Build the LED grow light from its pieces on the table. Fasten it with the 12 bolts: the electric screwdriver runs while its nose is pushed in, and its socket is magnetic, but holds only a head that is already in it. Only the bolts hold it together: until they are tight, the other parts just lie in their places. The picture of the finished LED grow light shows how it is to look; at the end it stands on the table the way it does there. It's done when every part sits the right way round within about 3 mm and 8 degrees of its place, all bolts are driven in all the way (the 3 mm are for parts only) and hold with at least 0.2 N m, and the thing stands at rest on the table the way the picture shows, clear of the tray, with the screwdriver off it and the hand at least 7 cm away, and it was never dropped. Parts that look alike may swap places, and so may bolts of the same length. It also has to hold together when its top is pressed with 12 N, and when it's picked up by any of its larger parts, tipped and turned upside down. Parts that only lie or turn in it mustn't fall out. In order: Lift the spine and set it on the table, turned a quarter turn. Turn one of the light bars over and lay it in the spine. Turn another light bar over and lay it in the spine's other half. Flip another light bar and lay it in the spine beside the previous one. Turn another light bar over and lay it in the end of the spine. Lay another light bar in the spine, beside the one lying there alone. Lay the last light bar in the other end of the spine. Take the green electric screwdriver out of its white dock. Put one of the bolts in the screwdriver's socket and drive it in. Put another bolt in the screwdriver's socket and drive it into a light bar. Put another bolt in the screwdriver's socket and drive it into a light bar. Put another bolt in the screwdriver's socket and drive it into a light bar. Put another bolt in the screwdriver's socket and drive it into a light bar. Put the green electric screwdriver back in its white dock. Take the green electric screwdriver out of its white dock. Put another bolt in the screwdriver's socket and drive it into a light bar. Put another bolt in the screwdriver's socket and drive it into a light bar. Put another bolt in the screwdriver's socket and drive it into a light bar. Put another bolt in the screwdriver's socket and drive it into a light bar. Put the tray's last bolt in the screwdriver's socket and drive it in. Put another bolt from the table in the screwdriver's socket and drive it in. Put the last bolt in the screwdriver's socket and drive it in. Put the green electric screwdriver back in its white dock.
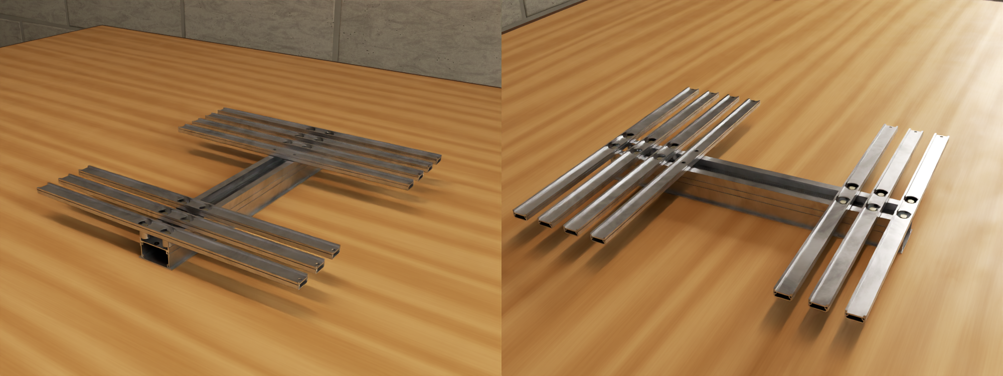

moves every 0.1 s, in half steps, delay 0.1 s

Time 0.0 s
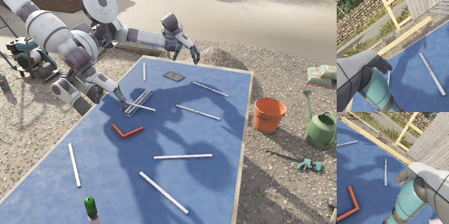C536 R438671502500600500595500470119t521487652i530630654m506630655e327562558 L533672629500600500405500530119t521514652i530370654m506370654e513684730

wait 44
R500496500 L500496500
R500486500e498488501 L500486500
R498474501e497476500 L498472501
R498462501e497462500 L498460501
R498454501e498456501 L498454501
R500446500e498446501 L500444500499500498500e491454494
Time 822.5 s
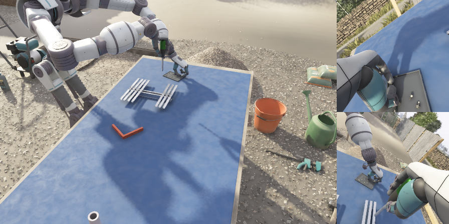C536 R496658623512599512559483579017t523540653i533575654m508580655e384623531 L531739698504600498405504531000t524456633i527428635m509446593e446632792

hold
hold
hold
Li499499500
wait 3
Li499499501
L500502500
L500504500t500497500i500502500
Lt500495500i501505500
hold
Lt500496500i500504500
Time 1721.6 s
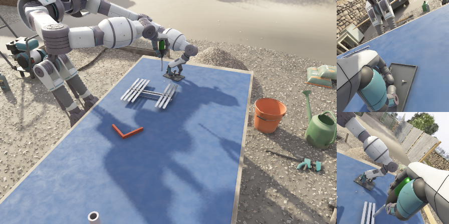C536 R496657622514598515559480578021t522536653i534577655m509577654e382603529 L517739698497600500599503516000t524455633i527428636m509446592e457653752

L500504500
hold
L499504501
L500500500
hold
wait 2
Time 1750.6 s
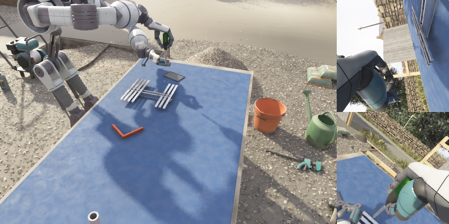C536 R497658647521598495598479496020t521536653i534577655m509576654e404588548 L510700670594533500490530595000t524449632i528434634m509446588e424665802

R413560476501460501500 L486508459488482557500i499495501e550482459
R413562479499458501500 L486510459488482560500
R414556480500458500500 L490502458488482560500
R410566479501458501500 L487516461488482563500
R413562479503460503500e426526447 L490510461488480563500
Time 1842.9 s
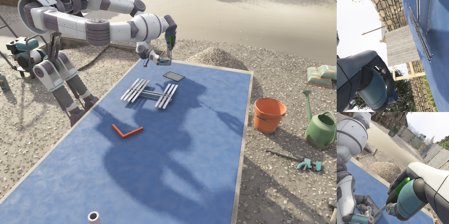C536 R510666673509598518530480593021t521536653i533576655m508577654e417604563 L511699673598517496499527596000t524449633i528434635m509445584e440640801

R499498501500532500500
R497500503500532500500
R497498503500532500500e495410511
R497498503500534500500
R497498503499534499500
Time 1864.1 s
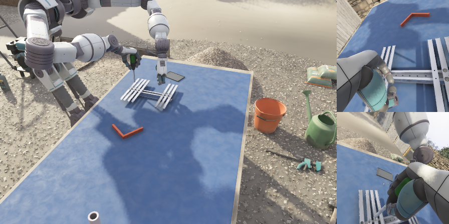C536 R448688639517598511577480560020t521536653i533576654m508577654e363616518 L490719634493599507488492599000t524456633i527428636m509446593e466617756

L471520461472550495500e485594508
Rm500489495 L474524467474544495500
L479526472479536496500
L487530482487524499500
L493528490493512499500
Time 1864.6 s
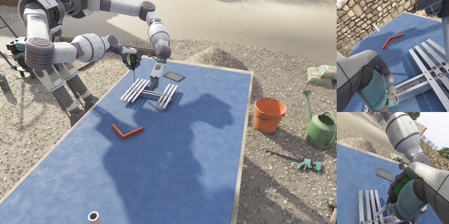C536 R448688639517598511577480560021t521536653i533576654m509577654e363616519 L483724624496599489526512596000t524456633i527428636m509446593e463637755

L498522496
L497518500e498508496
L500508500500500500500
L500502500
hold
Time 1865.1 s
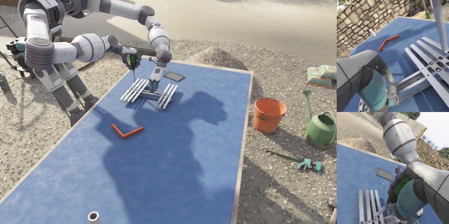C536 R448688639517598511577480560021t521536653i533576654m509577654e363616519 L483728624496599487529514595000t524456633i527428636m509446593e462640754

hold
L500500500
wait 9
Rm500488495
hold
hold
hold
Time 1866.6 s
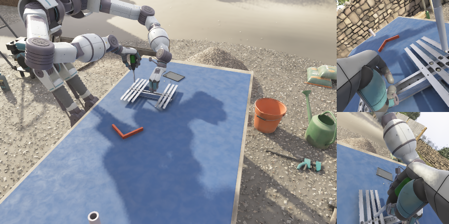C536 R448688639517598511577480560021t521536653i533576654m509577654e363616519 L483728623496599487529513595000t524456633i527428636m509446593e462640754

hold
hold
Rt504528491
hold
hold
hold
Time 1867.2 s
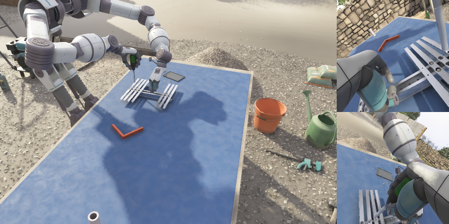C536 R448688639517598511577480560021t521536653i533576654m509577654e363616519 L483728624496599487529513595000t524456633i527428636m509446593e462640754

hold
Ri498485495
hold
hold
Rm499489495
hold
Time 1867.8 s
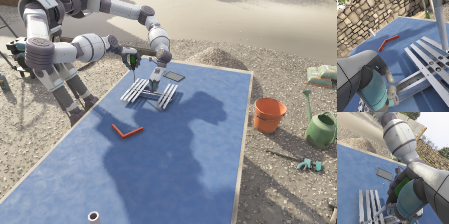C536 R448688639517598511577480560020t521536653i534576654m509577654e363616519 L483728624496599487529513595000t524456633i527428636m509446593e462640754

Ri497486495
hold
hold
hold
hold
hold
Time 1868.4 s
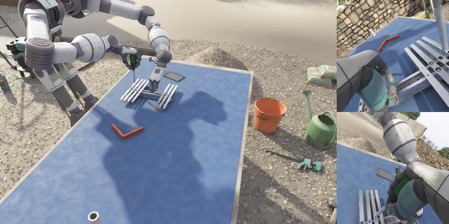C536 R448688639517598511577480560020t521536653i534576654m509577654e363616519 L483728624496599487529513595000t524456633i527428636m509446593e462640754

hold
R500500500
R500504500m500488495
R500510500
R499512499
R499510499
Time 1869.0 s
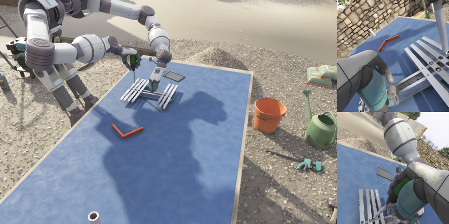C536 R448691639517598511577480560020t521536653i534576654m509577654e363618519 L483729624496599487529513595000t524456633i527428636m509446593e462640754

R500510500
R500510500
R500510500
R500510500
R500512500501500501500
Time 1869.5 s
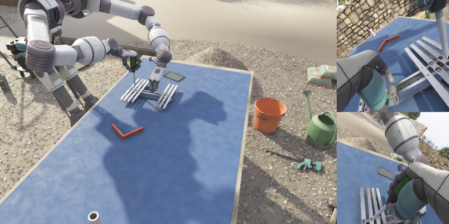C536 R448694639517598511577480560020t521536653i534576654m509577654e363620519 L483728624496599487529513595000t524456633i527428636m509446593e462640754

R500512500e501500501
R500510500
R499508501
R497512500
R499510499
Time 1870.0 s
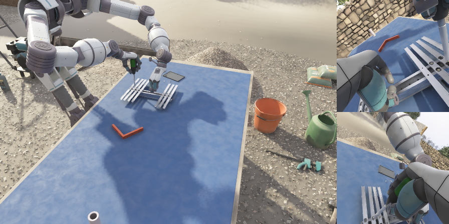C536 R448697639517598511577480560020t521536653i534576654m509577654e363621519 L483729624496599487529513595000t524456633i527428636m509446593e462640754

R500510500
R500508500
hold
R500500500
R500500500
Rt504528491
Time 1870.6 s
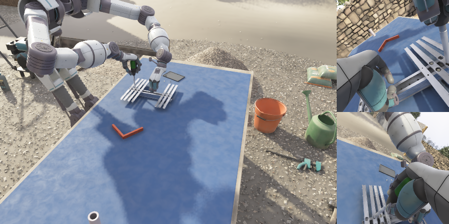C536 R448698639517598512577480560020t521536653i534576654m509577654e363622519 L483728623496599487529513595000t524456633i527428636m509446593e462639754

R500500500
R500500500
R500502500
hold
R500498500
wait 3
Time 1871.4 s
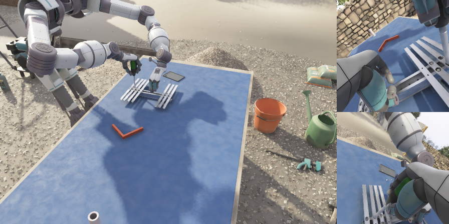C536 R448699639517598511577480560021t521536653i534576654m509577654e363623519 L483728624496599487529513595000t524456633i527428636m509446593e462640754

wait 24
Rt504528491
hold
hold
hold
hold
hold
hold
R499500499
hold
R500500500
hold
R501498501
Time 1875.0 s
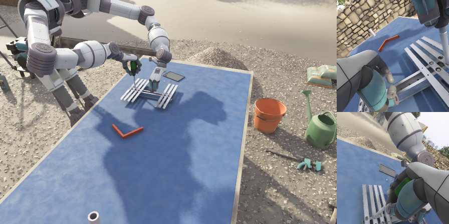C536 R448699639517598512577480560020t521536653i534576655m509577654e363623520 L483728623496599487529513595000t524456633i527428636m509446593e462639754

R501498501
hold
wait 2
R499500499
hold
R496502499
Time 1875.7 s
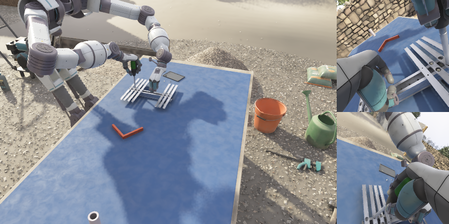C536 R448699639517598511577480560020t522536653i534576655m509577654e363623520 L483728624496599487529513595000t524456633i527428636m509446593e462639754

hold
R497502500
hold
R500502500
hold
R500498500
hold
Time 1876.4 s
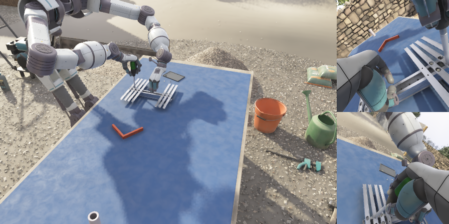C536 R448700639517598511577480560020t522536653i534576654m509577654e363623519 L483729624496599487529513595000t524456633i527428636m509446593e462640754

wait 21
Ri497487496
hold
hold
Ri498486495
Rt504527491
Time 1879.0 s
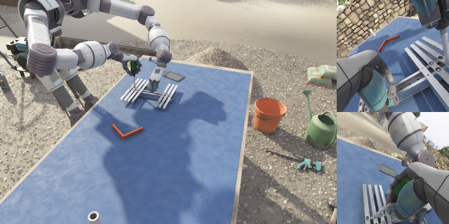C536 R448700639517598511577480560021t522536653i533576655m509577654e363623520 L483728624496599487529513595000t524456633i527428636m509446593e462639754

hold
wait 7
R499500499
R499500499501500499500
R500500500
Rt503527491
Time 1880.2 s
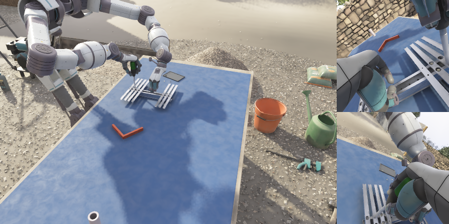C536 R447700638517598512577479560020t522536653i534576655m509577654e362624519 L483728624496599487529513595000t524456633i527428636m509446593e462640754

R501498501
R503498503
hold
hold
hold
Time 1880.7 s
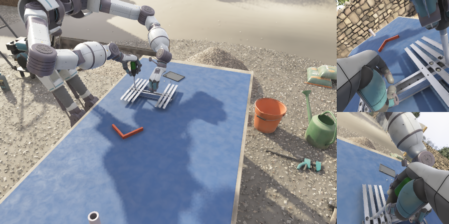C536 R448700639517598512577479560020t522536653i534576655m509577654e363624520 L483728624496599487529513595000t524456633i527428636m509446593e462639754

R499500499
hold
hold
hold
hold
hold
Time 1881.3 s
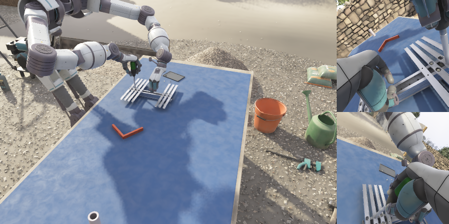C536 R448700639517598512577479560020t521536653i534576655m509577654e362624519 L483728624496599487529513595000t524456633i527428636m509446593e462639754

hold
hold
hold
hold
hold
hold
hold
hold
hold
hold
Rt503528491
hold
hold
hold
Ri497487496
hold
hold
Rt503527491
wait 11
R500502500
R500504500
R500508500
R500510500
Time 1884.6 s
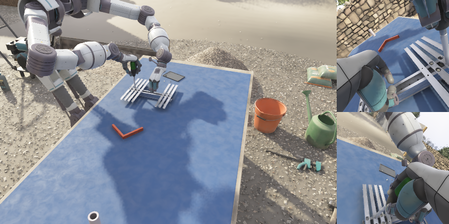C536 R448700639517598512577479560021t522536653i533576655m509577654e362624519 L483728624496599487529513595000t524456633i527428636m509446593e462639754

R501512501
R501512501
hold
R500510500
hold
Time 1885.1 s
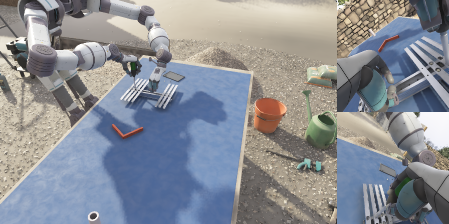C536 R448701639517598512577479560020t521536653i533576655m509577654e363625520 L483728624496599487529513595000t524456633i527428636m509446593e462640754

hold
R501510499
hold
hold
hold
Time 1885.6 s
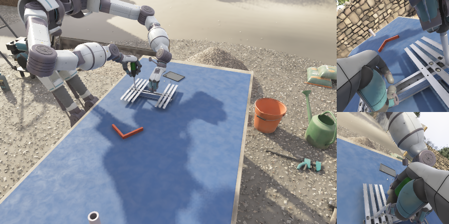C536 R448701639517598512577479560020t521536653i533576655m509577654e363625520 L483728624496599487529513595000t524456633i527428636m509446593e462640754

hold
R500508500
R500504500
R500500500
R501498499
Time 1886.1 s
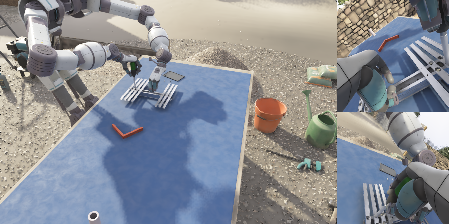C536 R448701639517598512577479560020t521536653i533576655m509577654e363625520 L483728624496599487529513595000t524456633i527428636m509446593e462640754

R501498499
hold
R500500500
hold
hold
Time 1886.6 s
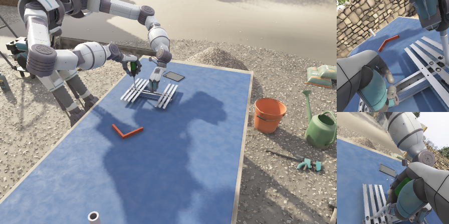C536 R448700639517598512577479560021t521536653i533576655m509577654e362625519 L483728624496599487529513595000t524456633i527428636m509446593e462639754

hold
Ri498487496
Rm499488494
hold
hold
hold
Rt503528491
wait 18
Rm500488495
hold
hold
Rt503527491
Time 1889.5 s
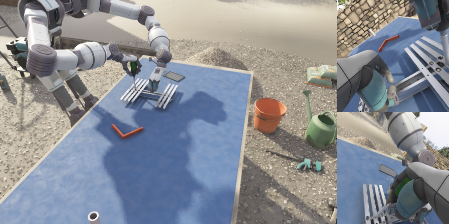C536 R448700639517598512577479560020t521536653i534576655m509577654e362625520 L483728624496599487529513595000t524456633i527428636m509446593e462639754

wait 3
R500502500
R500506500
R500508500
R500510500
R500510500
R500510500
R500510500
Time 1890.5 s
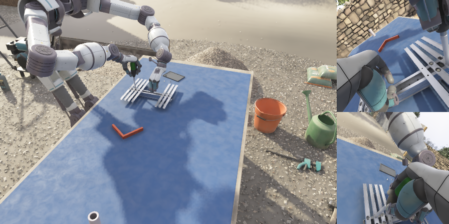C536 R447701639517598512577479560020t521536653i534576655m509577654e362625520 L483728624496599487529513595000t524456633i527428636m509446593e462640754

hold
R500510500
hold
hold
hold
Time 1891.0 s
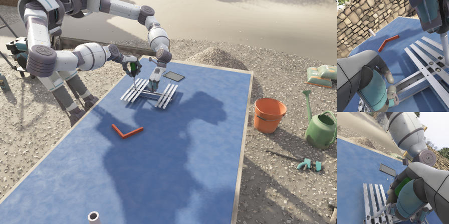C536 R447702639517598512577479560020t521536653i534576655m509577654e362626520 L483728624496599487529513595000t524456633i527428636m509446593e462640754

R500510500
hold
hold
Rt504527491
Rt510526492i498490496m499485494
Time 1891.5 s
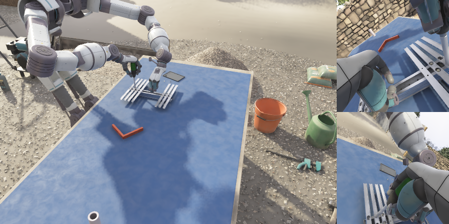C536 R447702639517598513577479561020t515537652i534574654m510580655e362626520 L483728624496599487529513595000t524456633i527428636m509446593e462640754

Rt512526492
R501510499i498489496
Rt507528491i497487496
Rt506529490m499485493
Ri497486495
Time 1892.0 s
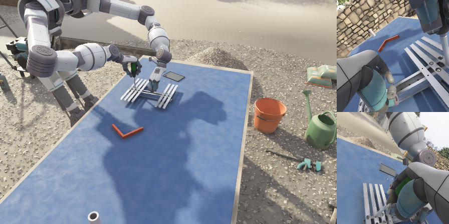C536 R448702639518598512577479560020t521536653i534576655m509578654e362626520 L483728624496599487529513595000t524456633i527428636m509446593e462639754

Rt506530490
hold
Rt506530489
hold
hold
Rt506531489i497485495m499484493
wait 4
Rt506530490m499485494
hold
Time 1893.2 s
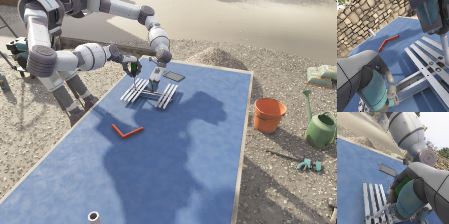C536 R448702639518598512577479560020t521536653i534576655m509578654e362626520 L483728624496599487529513595000t524456633i527428636m509446593e462639754

hold
hold
Rt506529490i498486495
hold
hold
Ri497486495
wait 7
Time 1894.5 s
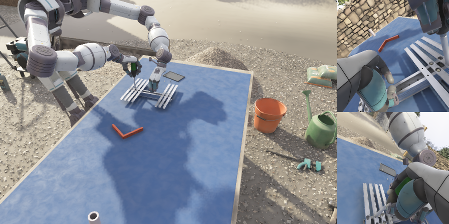C536 R448702639518598512577479560020t522536653i534576654m509578654e362626520 L483728624496599487529513595000t524456633i527428636m509446593e462639754

hold
hold
hold
hold
hold
hold
Rt505529490
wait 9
R499508501 L500502500
R499506501 L501508499
R499502501t504529490 L501514499
L501518499
R499502499 L501516499
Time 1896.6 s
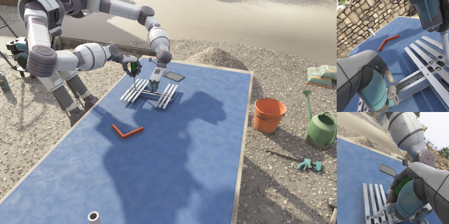C536 R448702639518598512577479560020t522536653i534576654m509578654e362626520 L483730623496599487529513595000t524456633i527428636m509446593e462641753

R499500499 L501512499
R499498501 L501508499
R499498501 L501508501
L501508501
Rm499486494 L500508500
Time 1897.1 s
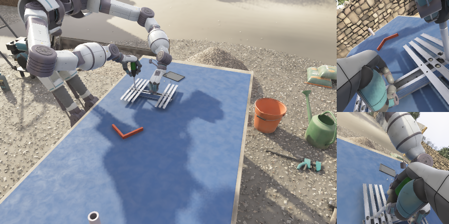C536 R448701639518598512577479560020t522536653i534576654m509578654e362625520 L483732623496599487529513595000t524455632i527428636m509446593e461642753

R500498500 L500508500
Lt499501502
R500496500
R500494500
R500492500
R500488500 Lt499502503
R500484500 Lt499503503
R501484499t503528490i497486495m499486494 L497504500
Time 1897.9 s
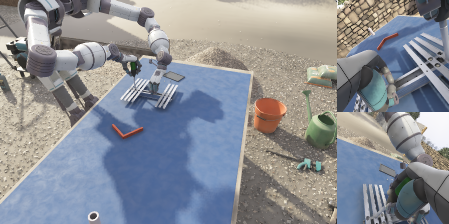C536 R447700639518598512577479560017t523538653i534575654m509576654e362625519 L483732623496599487529513595000t525454633i527428636m509446593e462642753

R501482499 L499500501
R501474499t503527491i498486496e504476498 L500494500t499503502
R503462500t502527491m500487495 L501490501
R506452500i498487496 L502488504
R511446497500498500500t502526492i497488496m500488495 L502484507t501499499
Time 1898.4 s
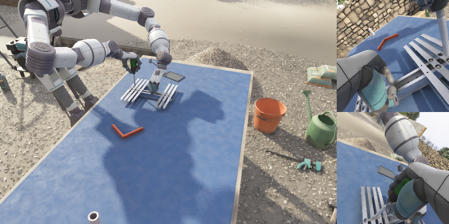C536 R448692639517598512577479560017t523537653i534574655m509576654e362619519 L483731624496599487529513595000t523457635i527428636m509446593e462642754

R528442491500494500500t502524492i497489496m499489495 L500476511e502482513
R546442483499492501500t501523493i498490497m499490496 L505470518500498500500
R564440478499490501500t501522493 L512466531500494500500t500499499
R577446474500488500500t501521494e529424513 L516470548501488501500
R585444470500488500500t501520494i498491497m500491496 L522472564501478501500
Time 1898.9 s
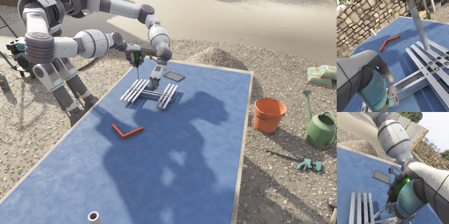C536 R458679635516598513573479565017t523537653i534574655m508576654e367604520 L485724628496599487527513595000t524456634i527428636m509446593e461636761

R590444469500486500500 L528478578503470503500e487454575
R588448470501486501500t501520494 L530492594503464503500
R590446469500486500500t500519494 L535494597504458501500e478450581
R588446468500488500500 L537496601504456501500
R581450472500488500500 L537496601504456501500e474444572
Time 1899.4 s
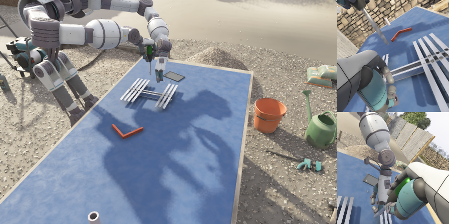C536 R481666628514598515565479573018t522537653i533574655m509576654e376594525 L492720650499599489497511599000t524456633i527428636m509446593e457624781

R566462477500490500500 L536500605506456503500
R552468483499492499500t501520494 L537496604506456503500
R535478489499494499500 L536496605504456501500e467468565
R520488494 L536498605504456501500
R508494497e503498503 L536498605506456503500
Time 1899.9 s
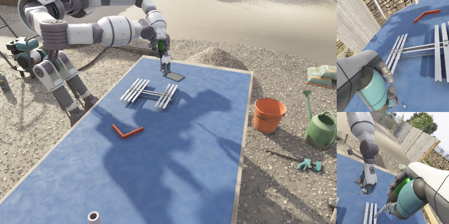C536 R495658623513598516559479578018t522537653i533574655m509576654e382599528 L502720676500600493459507591000t524456633i527428636m509446593e448615798

Rt500520494 L539496605506456503500
L537498604506456500500
L536504605507456501500
L538500602506456503500
L537496595504458501500
